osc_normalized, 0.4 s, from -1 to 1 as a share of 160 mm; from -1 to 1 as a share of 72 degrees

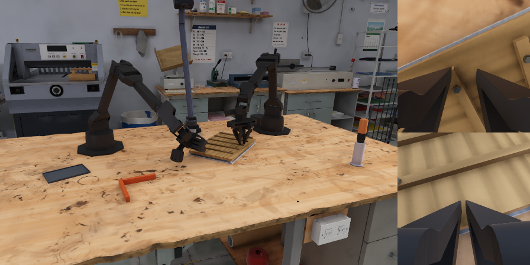R 328 -55 796, -31 68 -67, 91 42 1, 4. L 301 145 804, 1 0 -100, 23 -97 0, 20. Camera 1417 -471 1230, -90 33 -29, 34 94 1

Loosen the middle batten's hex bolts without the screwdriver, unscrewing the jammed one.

[-0.008, -0.003, 0.048, -0.003, 0.007, -0.003, 0.89, -0.008, 0.004, 0.032, 0.005, 0.005, 0.001, -0.13]
